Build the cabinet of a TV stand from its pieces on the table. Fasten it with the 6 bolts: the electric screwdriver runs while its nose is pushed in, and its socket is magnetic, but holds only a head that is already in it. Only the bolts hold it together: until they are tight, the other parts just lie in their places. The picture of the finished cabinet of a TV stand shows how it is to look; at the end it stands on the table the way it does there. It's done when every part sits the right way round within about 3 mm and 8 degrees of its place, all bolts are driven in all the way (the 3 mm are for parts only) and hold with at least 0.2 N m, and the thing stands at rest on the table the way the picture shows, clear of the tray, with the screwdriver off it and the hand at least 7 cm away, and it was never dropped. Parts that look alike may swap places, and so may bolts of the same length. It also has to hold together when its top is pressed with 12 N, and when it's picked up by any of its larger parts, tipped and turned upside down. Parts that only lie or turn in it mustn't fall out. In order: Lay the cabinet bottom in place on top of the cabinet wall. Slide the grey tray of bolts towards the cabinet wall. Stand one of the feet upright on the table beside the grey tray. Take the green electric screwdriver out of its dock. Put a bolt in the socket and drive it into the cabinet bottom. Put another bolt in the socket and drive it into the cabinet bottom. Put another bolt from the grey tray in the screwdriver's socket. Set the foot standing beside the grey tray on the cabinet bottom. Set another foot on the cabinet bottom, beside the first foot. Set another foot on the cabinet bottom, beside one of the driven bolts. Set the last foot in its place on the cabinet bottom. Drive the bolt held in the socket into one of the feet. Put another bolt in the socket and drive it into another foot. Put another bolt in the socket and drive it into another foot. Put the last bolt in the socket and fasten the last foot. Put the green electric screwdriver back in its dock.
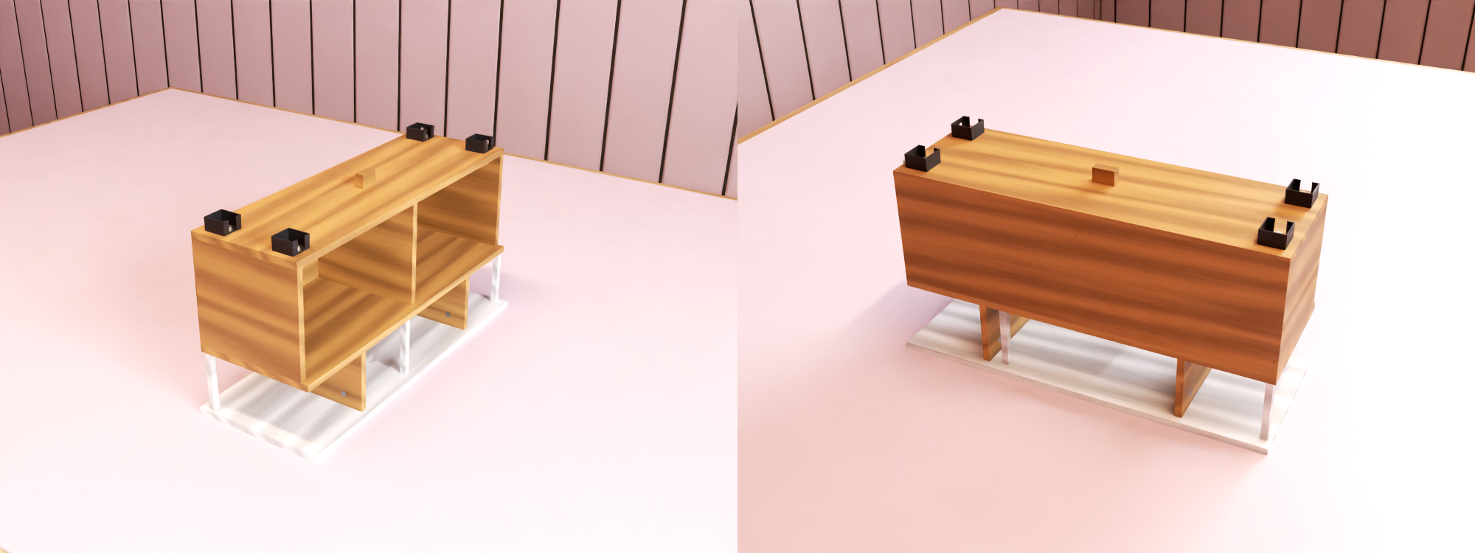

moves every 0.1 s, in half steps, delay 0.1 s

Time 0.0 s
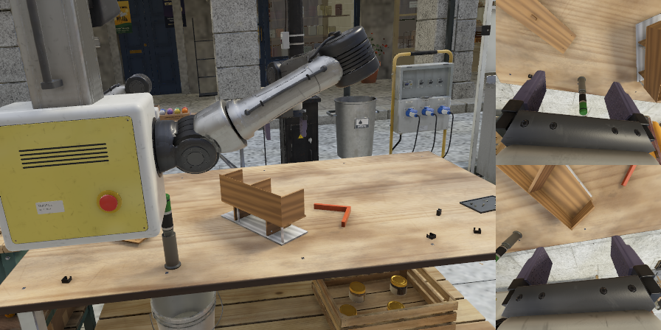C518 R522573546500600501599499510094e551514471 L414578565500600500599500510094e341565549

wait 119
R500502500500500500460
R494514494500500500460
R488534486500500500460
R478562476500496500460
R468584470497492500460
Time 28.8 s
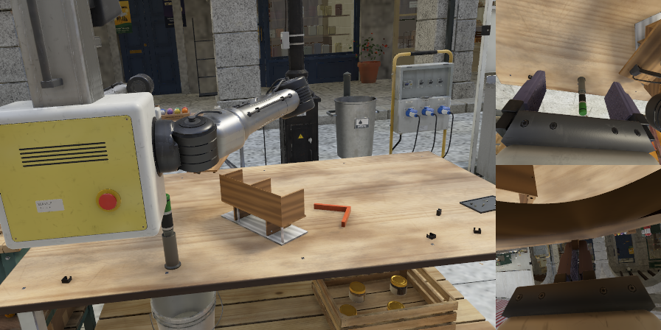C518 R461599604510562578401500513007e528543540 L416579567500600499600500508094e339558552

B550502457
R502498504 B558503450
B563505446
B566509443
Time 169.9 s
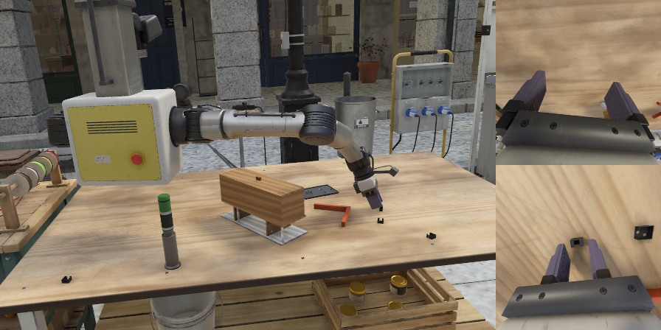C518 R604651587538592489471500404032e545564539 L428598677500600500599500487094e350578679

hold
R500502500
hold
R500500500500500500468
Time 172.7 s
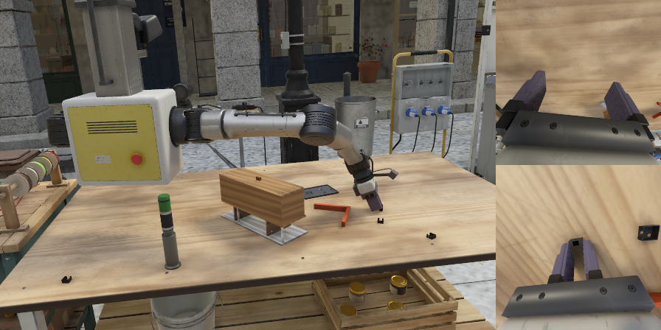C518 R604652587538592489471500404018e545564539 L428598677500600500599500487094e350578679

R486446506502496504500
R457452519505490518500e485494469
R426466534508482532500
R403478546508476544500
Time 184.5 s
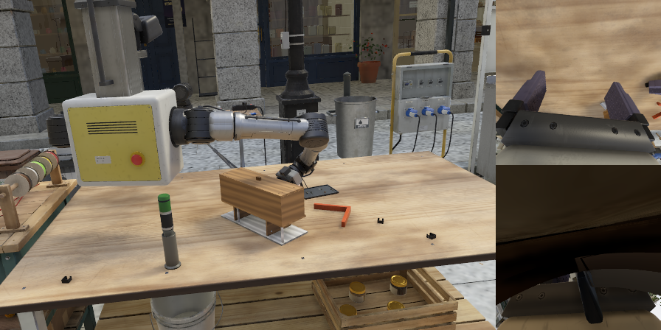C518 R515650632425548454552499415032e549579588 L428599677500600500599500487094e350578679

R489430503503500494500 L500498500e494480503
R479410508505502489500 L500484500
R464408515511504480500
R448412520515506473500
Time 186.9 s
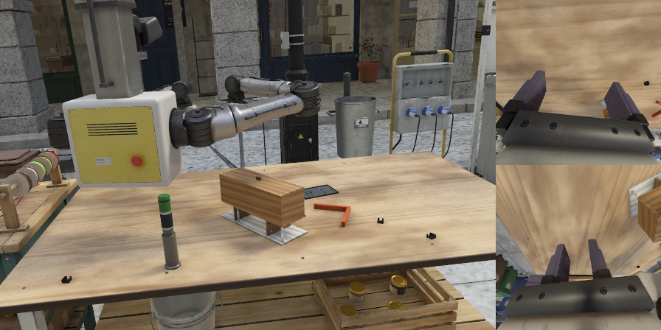C518 R477589654483598494538501407032e544554602 L428594676500600500599500487094e349572679

R501448501e501444501 L500448500e500446500
R501450499e501450501 L499450499e499450499
R499462499e501462501 L500462500
R500480500 L500478500
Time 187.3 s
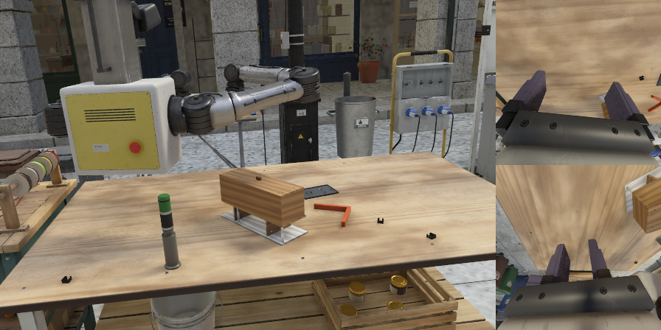C518 R477579654483598494538500407032e544543602 L428584677500600500599500487094e349561679

R500494500 L500494500
hold
hold
hold
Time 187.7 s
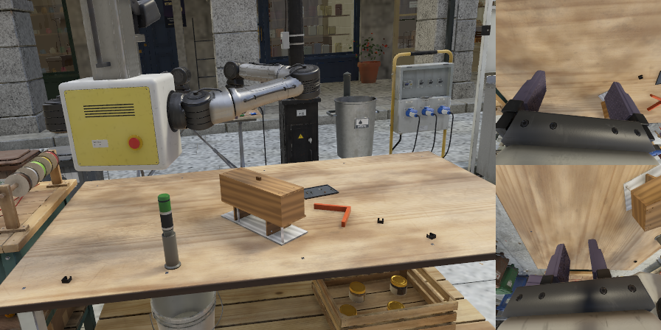C518 R477577654483598494538500407032e545541603 L428582677500600500599500487094e349558679

hold
hold
B499500501
B495499503
B489498505
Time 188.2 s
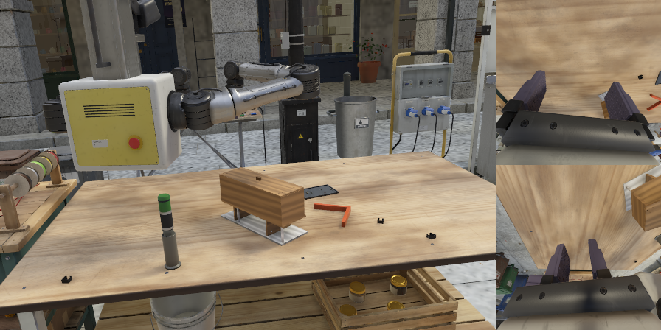C518 R477577654483598494538501408032e544541603 L428582677500600500599500487094e349558679

B482496507
B477494509
B472493511
B466493514
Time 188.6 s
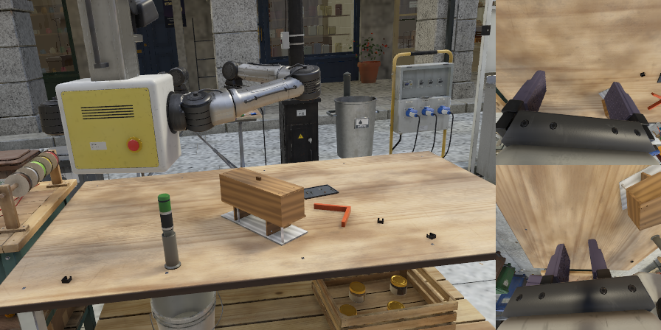C518 R476577648483598493540500408032e544541599 L426582669500600500599500489094e347558672

B461493516
B456492518
B451490519
B447490521
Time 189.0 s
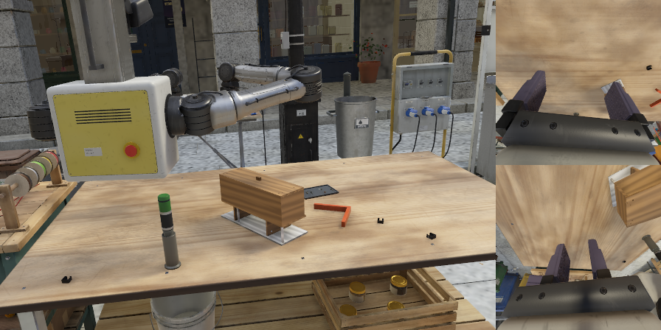C518 R473577635483598492544501410032e544541589 L422582653500600500600500494094e344558653

B443491523
B439492525
B435492526
B432493527
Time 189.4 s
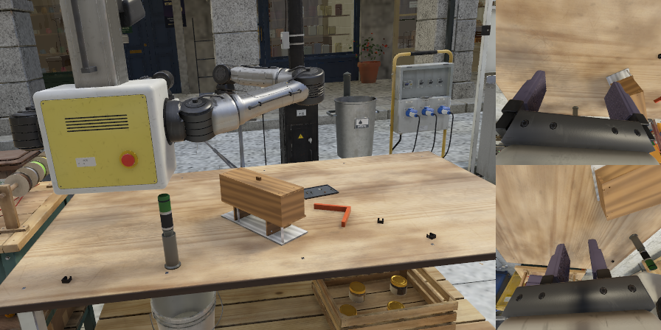C518 R469577615484598491550500414032e544541575 L417582630500600500600500501094e340558626

B429494527
B426495528
B424497529
B423498530
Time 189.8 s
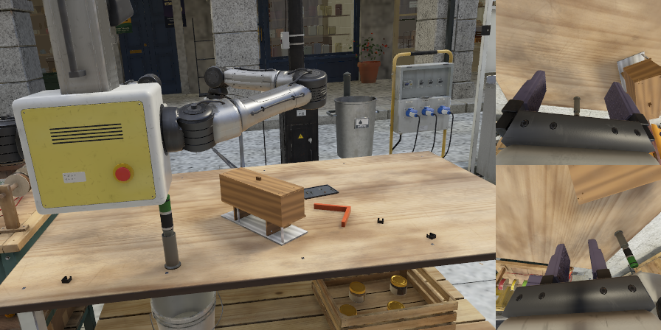C518 R464577590485598490557500418032e542541557 L412582601500600500600500509094e335558591

B423500530
B423502530
B424503530
B425504530
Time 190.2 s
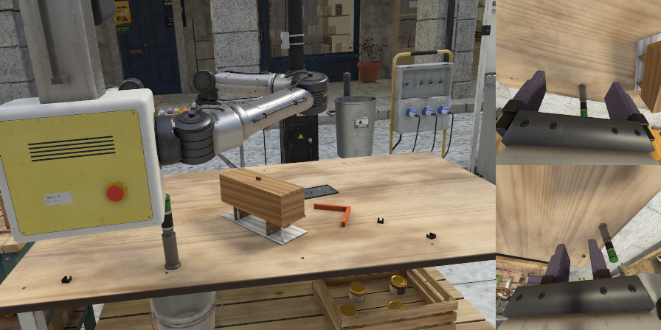C518 R459577562486598489564500423032e539541536 L405582569500600500598500517094e330558552

B426506529
B428508528
B431509527
B434510526
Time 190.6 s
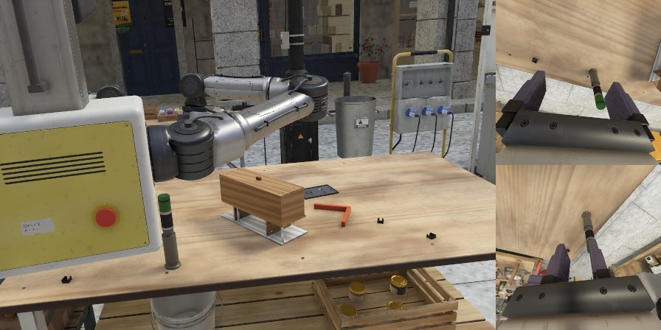C518 R453577535487598487570500429032e536541516 L399582537500600500597500526094e326558514

B437511525
B441511524
B446511522
B451511520
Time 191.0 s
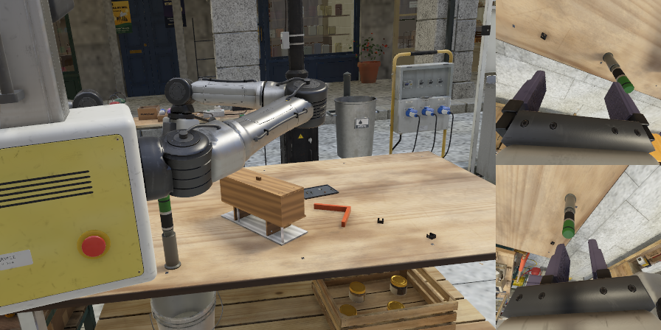C518 R448577512488598486575500434032e532541498 L394582510500600500595500532094e323558481

B455511518
B460510517
B464510515
B470509512
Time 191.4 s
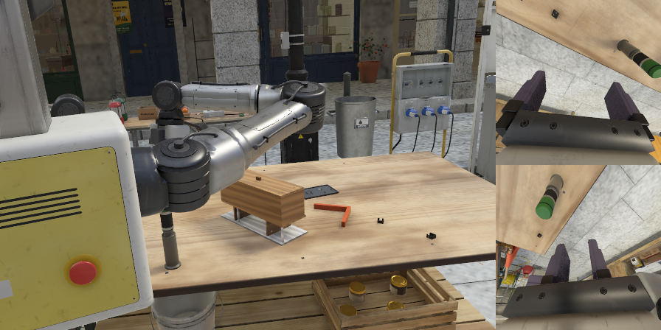C518 R444577495488598486579500438032e529541485 L390582490500600500593500537094e321558456

B476507510
B481505508
B487504506
B492503503
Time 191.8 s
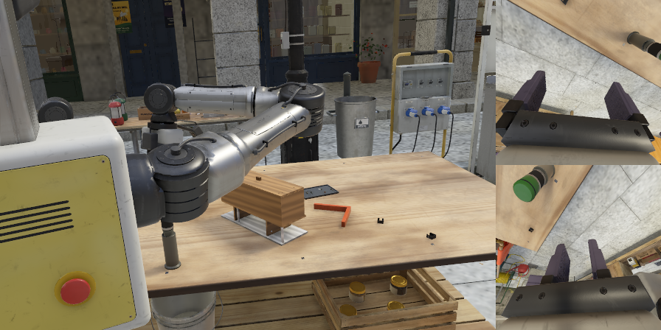C518 R442577486489598486580500440032e527541477 L389582479500600500592500540094e320558442

hold
hold
hold
hold
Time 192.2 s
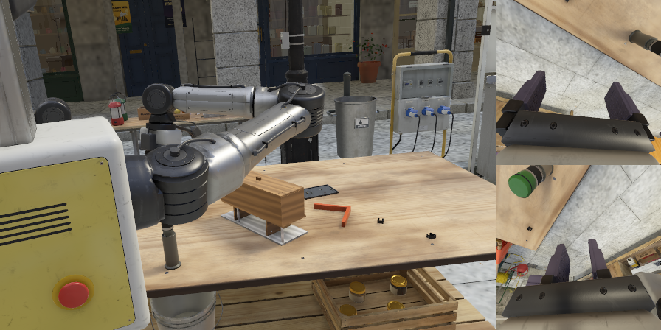C518 R441577485489598486581500441032e526541476 L388582478500600500592500540094e319558439

hold
hold
hold
hold
hold
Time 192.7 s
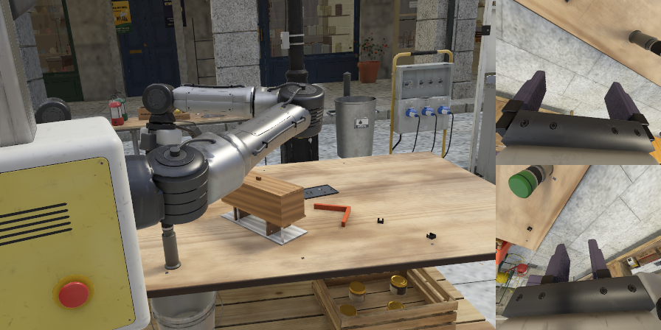C518 R441577485489598486581500441032e526541476 L388582478500600500592500540094e319558439

hold
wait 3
R499502504501500499528
R496504518503496497500
R492510537507494496500
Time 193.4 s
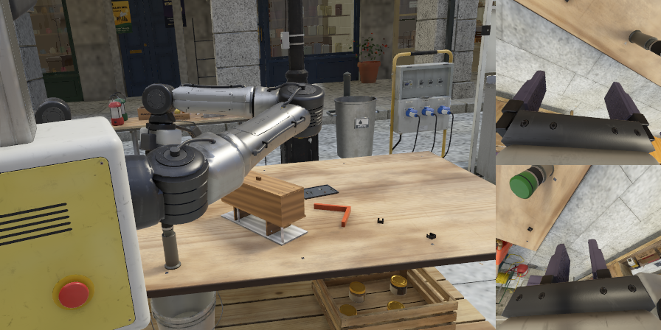C518 R441577485489598486581500441032e526541476 L388582478500600500592500540094e319558439

R486520561513490493500
R482530577515488490500
R479540585515488490500
R479550583514490491500
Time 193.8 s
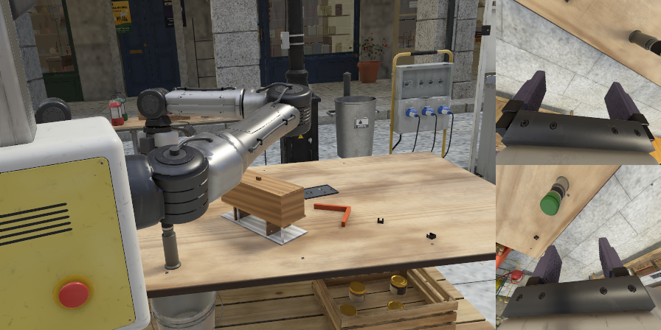C518 R438582498496600494585500447060e520541480 L388582478500600500592500540094e319558439

R483562570511492494500e464512523
R487564551507494496500
R495552528
R499536510
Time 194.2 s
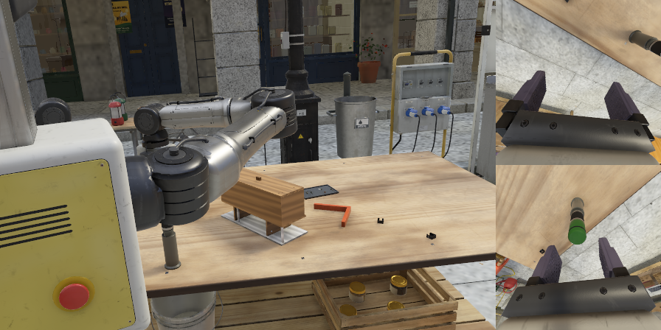C518 R434594511501600500588499452060e512544485 L388582478500600500592500540094e319558439

R500518503
R500506500501500501500
hold
hold
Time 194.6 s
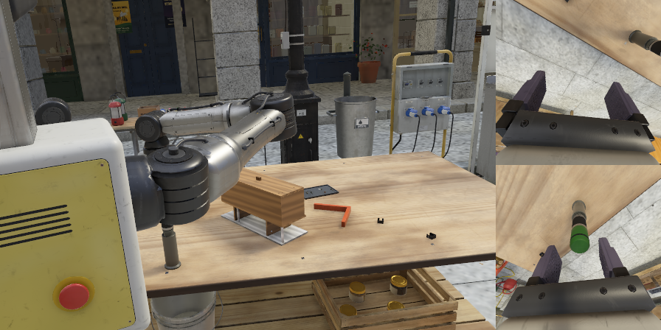C518 R434598512500600500588500452060e512546486 L388582478500600500592500540094e319558439

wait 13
R500502500
R501510499
R501522499
R503536497
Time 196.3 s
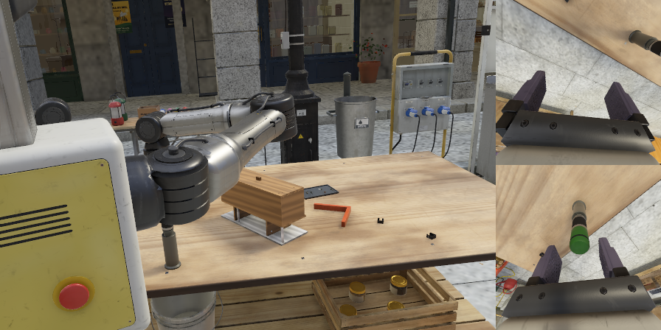C518 R435599512500600501588501452060e512546486 L388582478500600500592500540094e319558439

R503546497
R503550500
R501548501
R500540500
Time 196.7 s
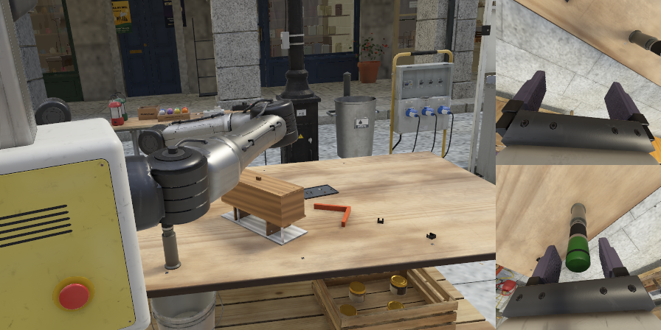C518 R435608512500600501588500452060e512550486 L388582478500600500592500540094e319558439

R501532499
R500522500
R500514500e496498502
R500506500
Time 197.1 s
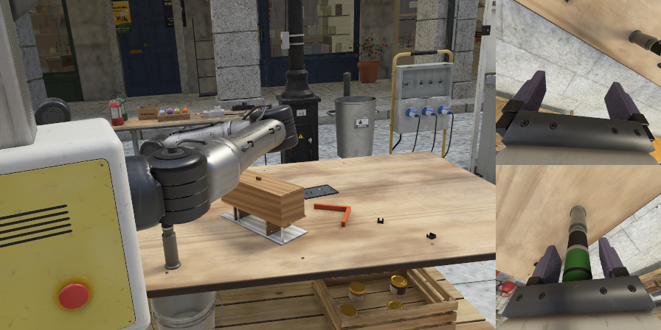C518 R435615511500600501588500452060e511553486 L388582478500600500592500540094e319558439

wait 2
R500500500500500500460
R500500500500500500460
R500500500500500500460
hold
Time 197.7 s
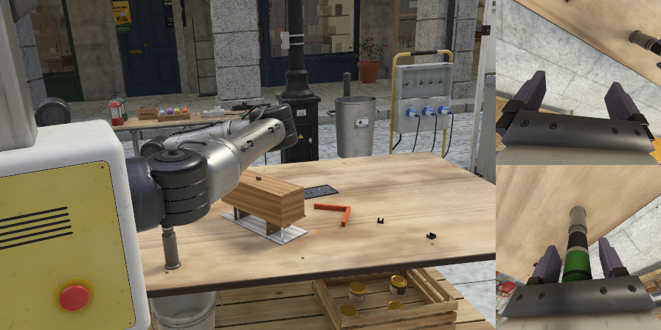C518 R435615511500600501588500452060e511552486 L388582478500600500592500540094e319558440

hold
R499500501500500500460
R500500500500500500460
R500500500500500500466
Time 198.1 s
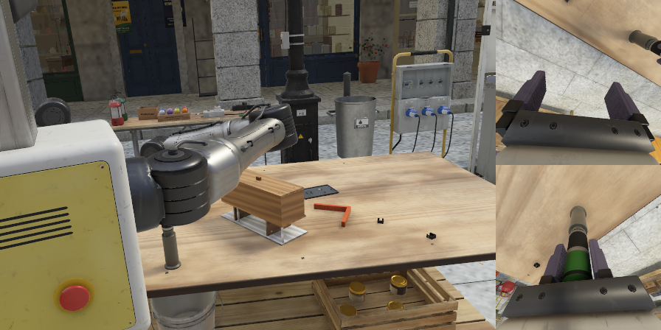C518 R435615512500600501588500452033e511552486 L388582478500600500592500540094e319558440

hold
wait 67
R500496500
R501484499 L500504500e497494500
R501462499e503484497 L500506500
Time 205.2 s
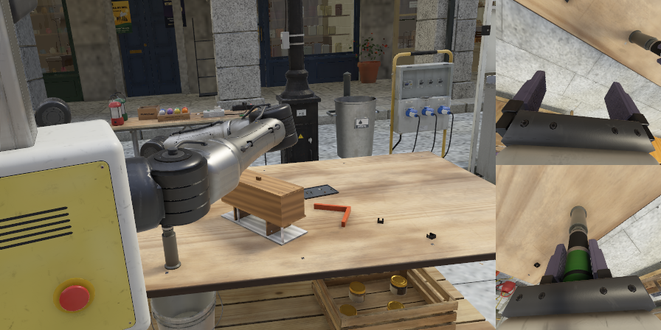C518 R435615512500600501588501452033e511552486 L388582478500600500592500540094e319558440

R500434500 L500504500
R499410504
R500402503
R499394499
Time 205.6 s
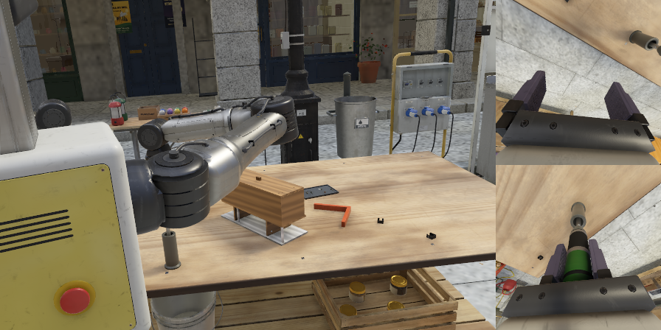C518 R435601512500600501588500452033e512548486 L388583478500600500592500540094e319557439

R500392497e498454496
R498392493
R497396477500498500500
R493404458500496500500
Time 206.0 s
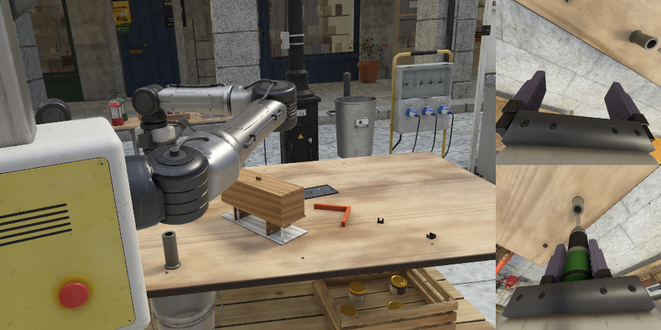C518 R435578510500600501588500452033e513539484 L388583478500600500592500540094e319556439

R490412441501494499500
R489418431501494499500e497458489
R488426422500492500500
R487434415500492500500
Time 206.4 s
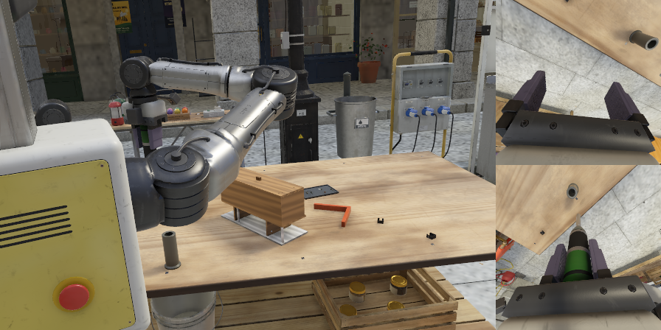C518 R433560497500600502589501455033e512531483 L388583478500600500592500540094e319557439

R485444408500492500500
R485452406499492499500e489460492
R485460406499490499500
R485468414500490500500
